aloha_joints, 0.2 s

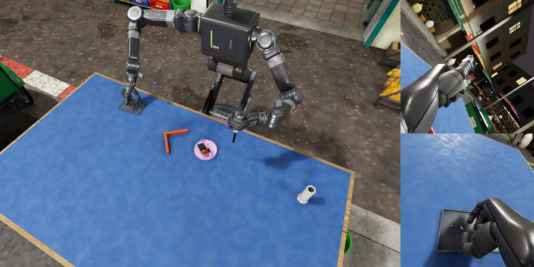R joints 96 77 -120 103 58 -28 67, 481 -392 26, 4 30 -95, 96 -26 -5, 10, tips 17 29 106, 18 64 108, 6 43 74, -10 40 66, -21 39 59. L joints 33 43 -12 94 132 -38 22, 552 219 338, 2 -98 21, -99 -4 -11, 0, tips 65 -95 79, 22 -48 87, 5 -41 80, -11 -37 76, -29 -47 75. Torso joints 249. Base. Camera 1176 413 1065, -52 -27 -81, -45 89 -1
[0.583, 0.758, -0.201, 1.632, 2.298, -0.668, 0.381, 0.00, 0.065, -0.095, 0.079, 0.022, -0.048, 0.087, 0.005, -0.041, 0.080, -0.011, -0.037, 0.076, -0.029, -0.047, 0.075, 1.671, 1.349, -2.095, 1.790, 1.011, -0.486, 1.175, 0.11, 0.017, 0.029, 0.106, 0.018, 0.064, 0.108, 0.006, 0.043, 0.074, -0.010, 0.040, 0.066, -0.021, 0.039, 0.059, 0.249, 0.000, 0.000, 0.000]

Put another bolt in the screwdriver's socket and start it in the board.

[0.585, 0.761, -0.203, 1.633, 2.296, -0.668, 0.383, 0.00, 0.064, -0.096, 0.080, 0.022, -0.048, 0.082, 0.005, -0.041, 0.075, -0.011, -0.038, 0.072, -0.029, -0.047, 0.074, 1.630, 1.365, -2.081, 1.780, 0.932, -0.407, 1.245, 0.10, 0.017, 0.027, 0.106, 0.018, 0.063, 0.107, 0.006, 0.043, 0.074, -0.010, 0.040, 0.066, -0.021, 0.039, 0.059, 0.249, 0.000, 0.000, 0.000]
